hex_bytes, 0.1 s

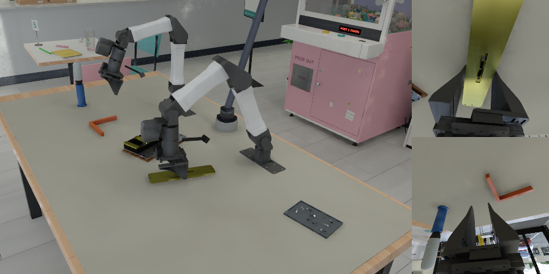R -395 595 1603, -35 93 -14, 39 1 -92, 31. L -60 711 1113, 0 100 0, 30 0 -95, 54. Camera 723, 1 45 89, 100 -3 0

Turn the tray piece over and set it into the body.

7F08117F57EB7DF80B6AF80080080080080080069B
